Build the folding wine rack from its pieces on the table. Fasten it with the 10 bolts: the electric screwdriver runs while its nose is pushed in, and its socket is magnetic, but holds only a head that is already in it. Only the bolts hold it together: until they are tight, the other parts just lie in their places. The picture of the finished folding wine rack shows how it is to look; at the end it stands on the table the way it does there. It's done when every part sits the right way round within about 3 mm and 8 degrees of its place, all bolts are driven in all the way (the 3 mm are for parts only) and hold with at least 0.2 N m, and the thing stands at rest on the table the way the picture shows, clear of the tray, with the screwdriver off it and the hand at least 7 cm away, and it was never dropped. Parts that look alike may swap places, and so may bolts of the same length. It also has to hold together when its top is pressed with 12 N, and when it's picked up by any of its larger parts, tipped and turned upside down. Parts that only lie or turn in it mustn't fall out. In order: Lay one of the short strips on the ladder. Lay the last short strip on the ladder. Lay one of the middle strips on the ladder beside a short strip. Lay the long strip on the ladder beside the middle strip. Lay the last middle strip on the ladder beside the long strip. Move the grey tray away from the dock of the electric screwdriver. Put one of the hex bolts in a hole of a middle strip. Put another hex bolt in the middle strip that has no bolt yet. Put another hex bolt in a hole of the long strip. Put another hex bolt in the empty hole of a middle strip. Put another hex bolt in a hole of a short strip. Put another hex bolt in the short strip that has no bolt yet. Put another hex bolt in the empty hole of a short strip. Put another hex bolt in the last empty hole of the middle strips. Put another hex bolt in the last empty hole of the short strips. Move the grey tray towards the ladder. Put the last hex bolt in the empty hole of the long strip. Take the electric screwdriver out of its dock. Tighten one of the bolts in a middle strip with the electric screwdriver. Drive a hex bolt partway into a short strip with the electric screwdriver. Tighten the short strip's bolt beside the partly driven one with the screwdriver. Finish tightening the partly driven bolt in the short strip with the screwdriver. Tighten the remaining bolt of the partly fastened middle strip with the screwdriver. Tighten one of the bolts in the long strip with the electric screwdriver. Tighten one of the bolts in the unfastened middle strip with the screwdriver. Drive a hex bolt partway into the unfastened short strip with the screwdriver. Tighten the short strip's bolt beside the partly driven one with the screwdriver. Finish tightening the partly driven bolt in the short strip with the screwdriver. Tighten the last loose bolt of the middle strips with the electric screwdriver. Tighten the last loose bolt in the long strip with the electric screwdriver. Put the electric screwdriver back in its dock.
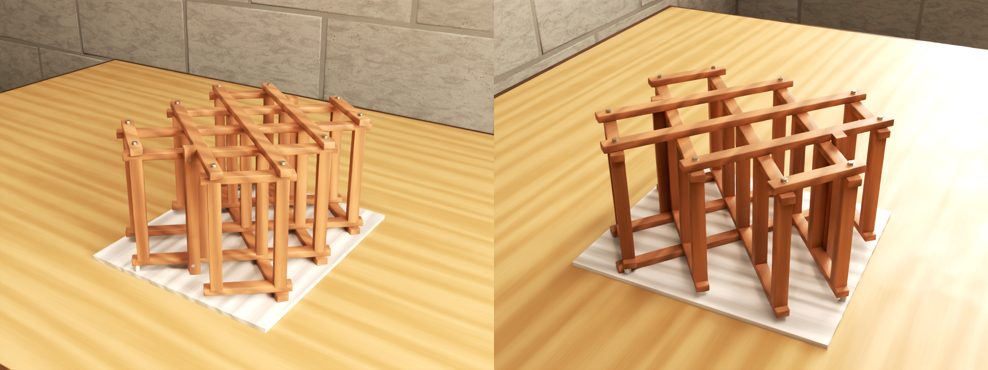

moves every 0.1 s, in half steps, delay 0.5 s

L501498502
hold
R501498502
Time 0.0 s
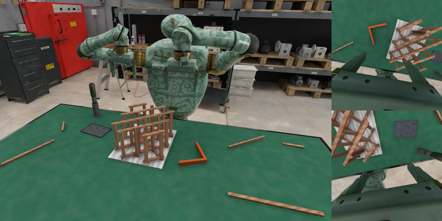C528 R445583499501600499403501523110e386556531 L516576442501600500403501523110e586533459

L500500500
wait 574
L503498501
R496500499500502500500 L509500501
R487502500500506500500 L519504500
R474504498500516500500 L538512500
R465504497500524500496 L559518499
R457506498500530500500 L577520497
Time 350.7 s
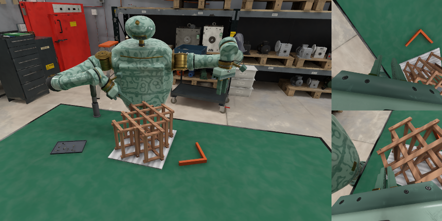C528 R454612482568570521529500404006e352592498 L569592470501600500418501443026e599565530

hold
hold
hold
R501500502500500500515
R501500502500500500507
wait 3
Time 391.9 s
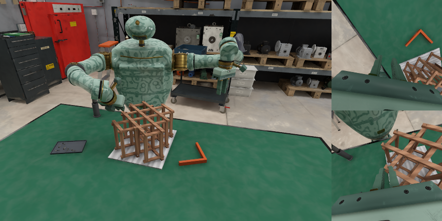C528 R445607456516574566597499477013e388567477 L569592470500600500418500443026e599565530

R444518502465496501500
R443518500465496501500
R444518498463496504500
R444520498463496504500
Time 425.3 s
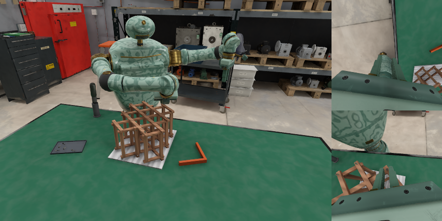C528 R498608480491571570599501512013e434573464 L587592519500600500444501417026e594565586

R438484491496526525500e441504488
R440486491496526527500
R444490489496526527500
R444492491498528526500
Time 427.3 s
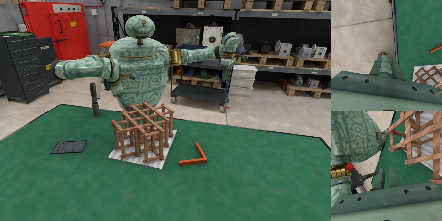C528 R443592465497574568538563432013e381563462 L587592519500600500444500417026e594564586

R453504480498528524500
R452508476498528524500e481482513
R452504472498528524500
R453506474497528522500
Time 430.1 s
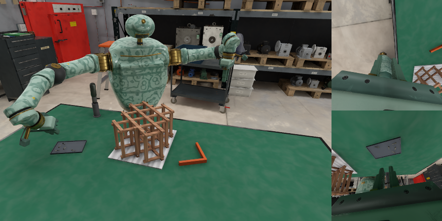C528 R377629428505579561400505502013e372573465 L587592519500600500444501417026e593564586

R503524514
R501512508
hold
hold
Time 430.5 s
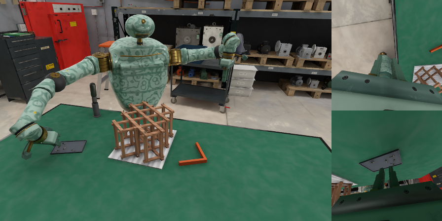C528 R374645431505579560400501507013e369580467 L587592519500600500444501417026e593564586

R501498502
hold
hold
hold
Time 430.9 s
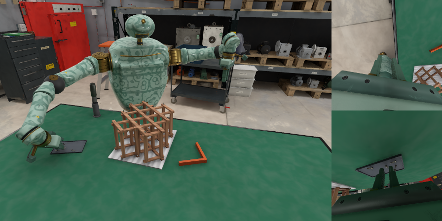C528 R374651434505580560400501507013e366583469 L587592519500600500444501417026e593564586

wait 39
R499500504
R501500508
R501502515501498502500
R502504518501496502500
R502508518500494500500
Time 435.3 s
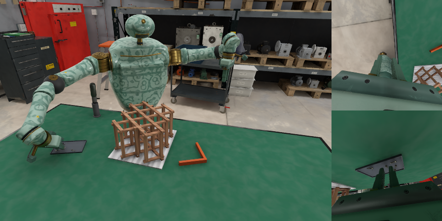C528 R375651434505580560400501507013e366583469 L587592519500600500444501417026e593564586

R501508515499494498500
R500508513
R499510509500498500500
R499510504
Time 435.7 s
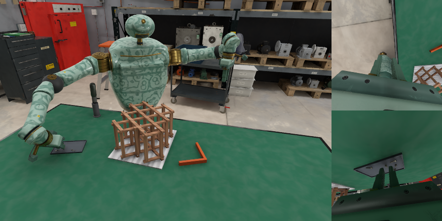C528 R375652436504580560400500506013e364583470 L587592519500600500444501417026e593564586

R501506502
R500504500
R502504499
R500504500
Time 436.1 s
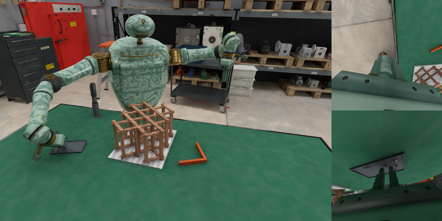C528 R375654439502580560400501502013e361583472 L587592519500600500444501417026e593564586

hold
hold
R498502501500500500487
hold
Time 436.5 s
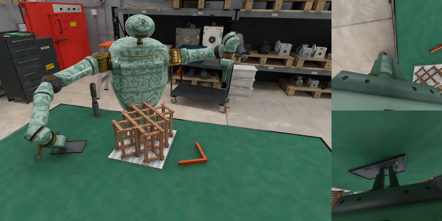C528 R375655439502580560400501502013e361584472 L587592519500600500444501417026e593564586

hold
hold
hold
hold
hold
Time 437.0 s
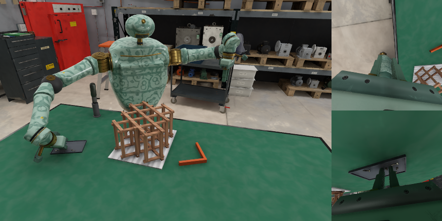C528 R375656439502580560400501502006e362585472 L587592519500600500444500417026e593564586

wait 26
R501496502
R501486502
R503464501
R505438503
R513420500498498494500
R522410497494494489500
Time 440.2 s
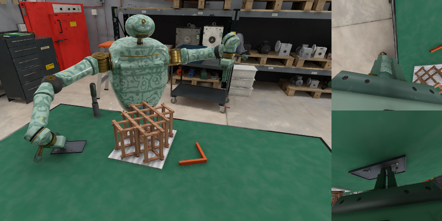C528 R375656439502580560400501502006e362584472 L587592519500600500444501417026e593564586

R536412494492492482500
R546422493488488477500
R552434491485488474500
R553444488482486472500
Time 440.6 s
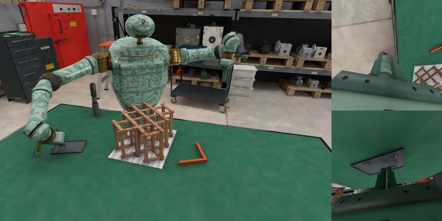C528 R376648439502580560400501502006e359581473 L587592519500600500444501417026e593564586

R551454489480486473500
R554460490478486474500
R554464492478486474500
R551468489477484476500
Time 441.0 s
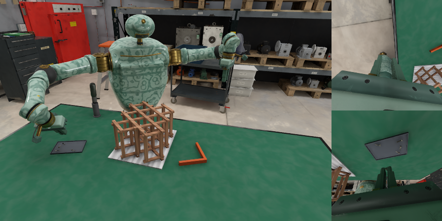C528 R383630438508583554401513495006e355573475 L587592519500600500444501417026e593564586

R551472487477484476500
R551476489475486477500
R549476490473486477500
R547476490474484479500
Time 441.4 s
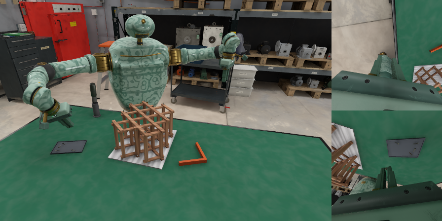C528 R396619435521588542407532480006e352571478 L587592519500600500444501417026e593564586

R549478490474484479500
R549480490472484480500
R549482490471484482500
R549482490471486482500
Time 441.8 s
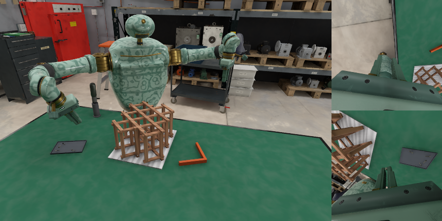C528 R405614433531590531416541465006e352571478 L587592519500600500444501417026e593564586

R552484491471486482500
R553486488470484485500
R553486488468484487500
R551486489468486487500
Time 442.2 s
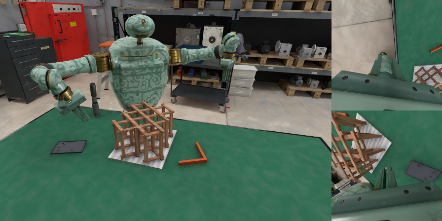C528 R416609431542589517428544447006e351572479 L587592519500600500444501417026e593564586

R549484488468488487500e502500499
R549486488468488487500
R549488488467488490500
R549494488468488492500
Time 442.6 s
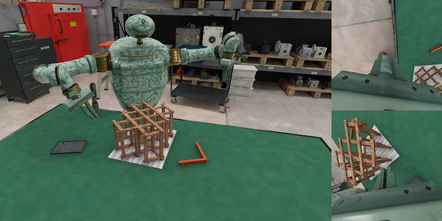C528 R427606428551586503440538430006e351573479 L587592519500600500444501417026e593564586

R547494488468488492500
R544500492470490493500
R534508495477492495500
R526518495484496497500
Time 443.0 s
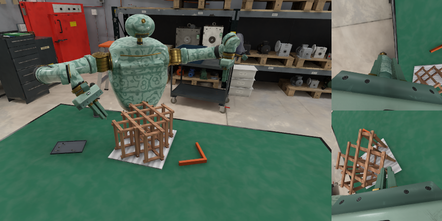C528 R438603426558581489450525417006e352574478 L587591519501600500444501417026e593563586

R514522497491498499500
R504520501
R499512503
hold
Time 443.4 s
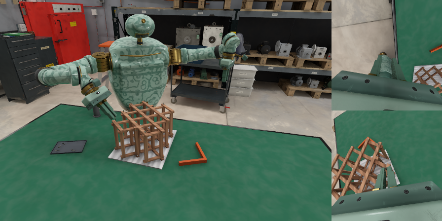C528 R448602423564573477459507409006e355576476 L587592519501600500444501417026e593563586

R498500501
hold
hold
hold
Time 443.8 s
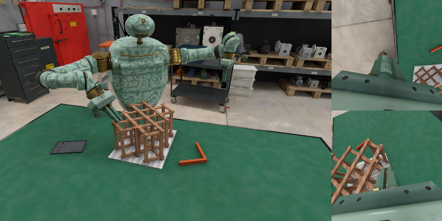C528 R452607423566570473461501408006e355579476 L587592519500600500444501417026e593563586

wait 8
R499502503
R499506503498500501500
R501510502
R501508502
R501508502
R498508501
R498508501
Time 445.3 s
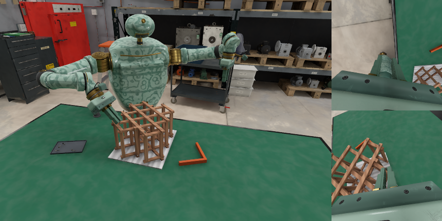C528 R452607423565571473461501408006e355579476 L587592519500600500444501417026e593563586

R500508500
R501508502
R499506503
R498504501
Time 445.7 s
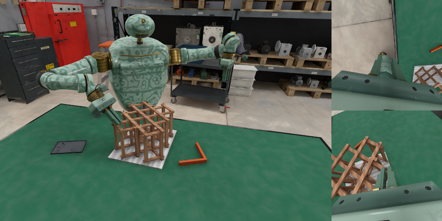C528 R452610423565571472461500408006e355580476 L587592519500600500444501417026e593563586

hold
R500502500
hold
hold
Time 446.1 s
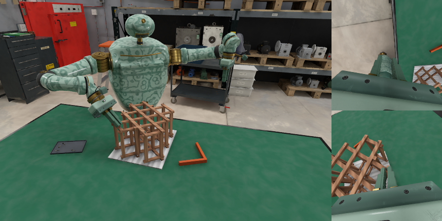C528 R452611423565570472461500408006e355580476 L587592519500600500444501417026e593563586

R502500499
hold
R503500501
R501500504
hold
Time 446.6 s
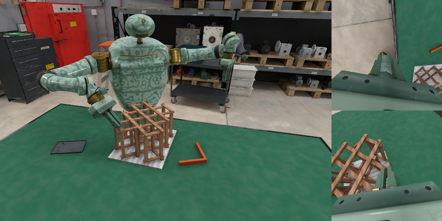C528 R452612423565570472461500408006e355581476 L587592519500600500444501417026e593563586

hold
R497500499
hold
R500500500
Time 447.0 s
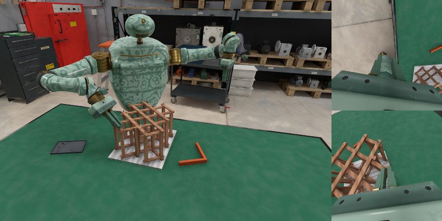C528 R452612423565570472461500408006e355581476 L587592519500600500444501417026e593563586

R502502499
hold
hold
hold
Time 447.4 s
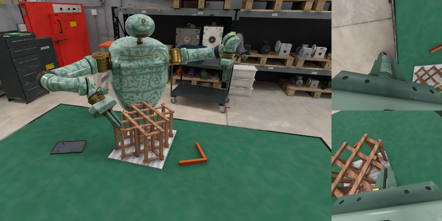C528 R452612423565571472461500408006e355581476 L587592519500600500444501417026e593563586

hold
hold
hold
R498498501500500500514
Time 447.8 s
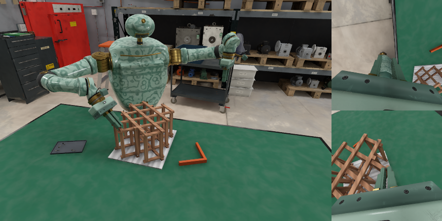C528 R452613423565571472461500408006e355581476 L587592519500600500444501417026e593563586

R498498501500500500507
hold
hold
R501500502
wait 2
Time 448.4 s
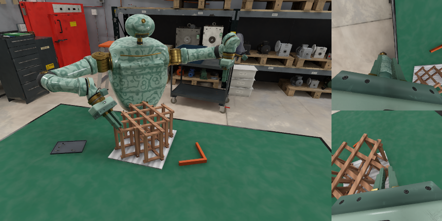C528 R452613423565571472461500408020e355581476 L587592519500600500444501417026e593563586

hold
hold
hold
hold
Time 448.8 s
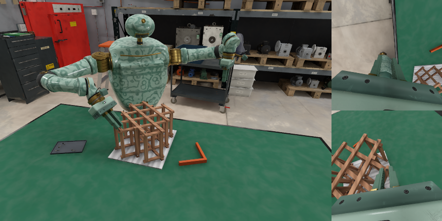C528 R452613423565571472461500408013e355581476 L587592519500600500444501417026e593563586

hold
hold
hold
hold
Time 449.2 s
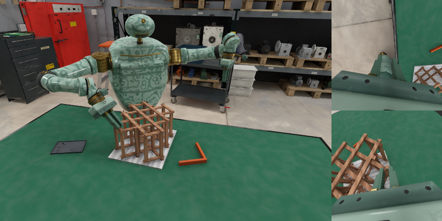C528 R452613423565571472461500408013e355581476 L587592519500600500444501417026e593563586

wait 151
R500498500
R496492501
R491482505
R477470506504502501500
R460464507513504500500
R447474505522506501500
R439490506528510503500
R438504504534512506500
R439508502535514505500
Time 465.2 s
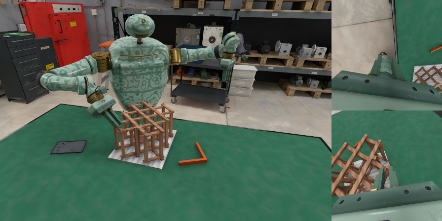C528 R450609423565571473460501408013e354579477 L587592519500600500444501417026e593563586

R441510501534514507500
R444512502534514507500
R446512503533516510500
R446512501533516510500
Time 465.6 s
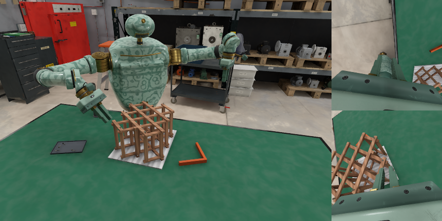C528 R439606424563575481455515412013e350577480 L587592519500600500444501417026e593563586

R446512501534516512500
R446512501532516513500
R444514502530516515500
R446516503530518515500
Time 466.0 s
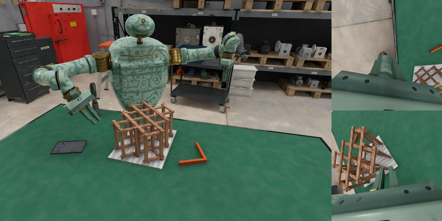C528 R427608424558581495445534424013e349576481 L587592519500600500444501417026e593563586

R448518503531518517500
R449518505529516518500
R449520505527516518500
R447522505528518520500
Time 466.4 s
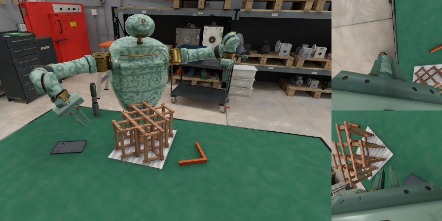C528 R415611425551586508433545441013e349575481 L587592519500600500444501417026e593563586

R446522503528518520500
R446522503526516521500
R445522506524516521500
R444526508525516523500
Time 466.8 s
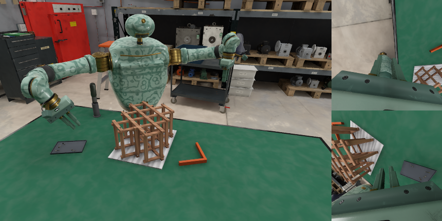C528 R404615425543588522422548461013e351574479 L587592519500600500444501417026e593563586

R444530510525516523500
R448530509524516526500
R448532509522516526500
R449536511522516526500
